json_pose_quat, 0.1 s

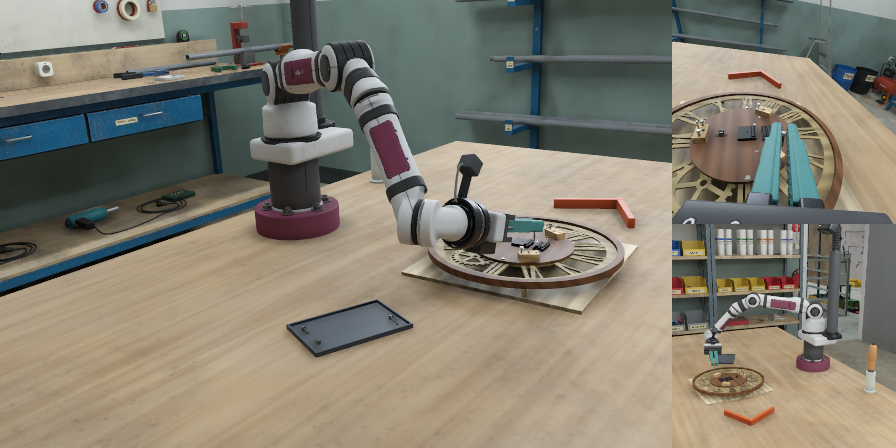R 502 8 91, 17 95 -26, 99 -16 5, 6. Camera 939 -892 428, -65 69 -31, 74 67 -6
{"arm": {"position": [0.502, 0.008, 0.091], "rotation": [0.378, -0.594, -0.527, -0.477], "gripper": 0.006}}

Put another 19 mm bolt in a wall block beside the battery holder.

{"arm": {"position": [0.505, 0.014, 0.077], "rotation": [0.399, -0.599, -0.500, -0.482], "gripper": 0.000}}
